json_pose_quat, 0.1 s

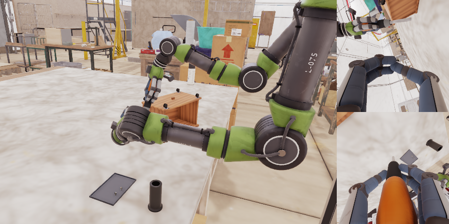R 647 -16 252, -1 46 -89, -82 50 27, 19, tips 0 -18 145, 12 20 146, -12 17 147. L 608 177 235, 64 -76 -6, 36 36 -86, 0, tips 0 4 128, 12 -3 130, -12 -4 130. Base. Camera 69 776 565, 48 -80 -35, -85 -53 4
{"right": {"position": [0.647, -0.016, 0.252], "rotation": [0.105, -0.452, 0.861, 0.210], "gripper": 0.019, "thumb": [0.000, -0.018, 0.145], "index": [0.012, 0.020, 0.146], "middle": [-0.012, 0.017, 0.147]}, "left": {"position": [0.608, 0.177, 0.235], "rotation": [0.396, -0.060, 0.725, -0.560], "gripper": 0.000, "thumb": [0.000, 0.004, 0.128], "index": [0.012, -0.003, 0.130], "middle": [-0.012, -0.004, 0.130]}, "base": [0.000, 0.000, 0.000]}

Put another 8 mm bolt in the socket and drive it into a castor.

{"right": {"position": [0.647, -0.016, 0.253], "gripper": 0.005, "thumb": [0.000, 0.001, 0.137], "index": [0.012, 0.002, 0.138], "middle": [-0.012, 0.001, 0.141]}, "left": {"position": [0.612, 0.159, 0.248], "rotation": [0.369, -0.198, 0.613, -0.670], "thumb": [0.000, 0.002, 0.127], "index": [0.012, -0.001, 0.129], "middle": [-0.012, -0.002, 0.129]}}
